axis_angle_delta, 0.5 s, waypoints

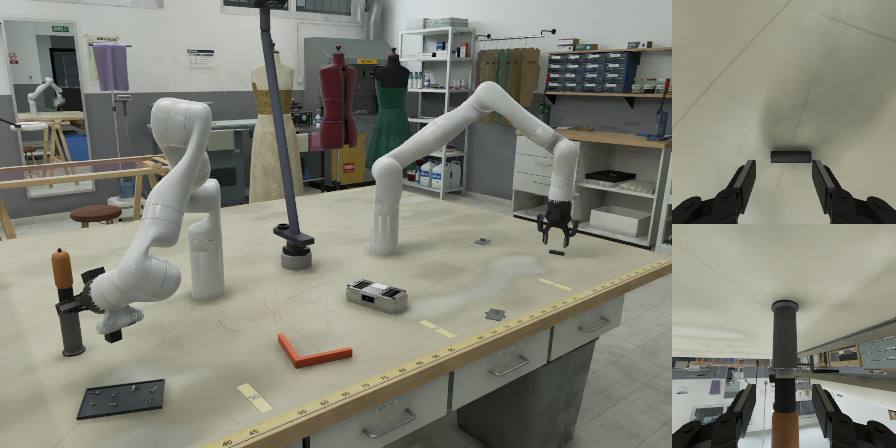R 259 -690 135, -88 -23 -42, 26 -97 0, 59. L 425 794 50, 1 0 -100, 96 30 1, 59. Camera 1424 -866 599, -78 56 -27, 58 81 0

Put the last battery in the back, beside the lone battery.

right position: 0.0 0.0 0.0
left position: 1.0 0.1 -1.6; rotation: 0.99 -0.13 0.01 0.5
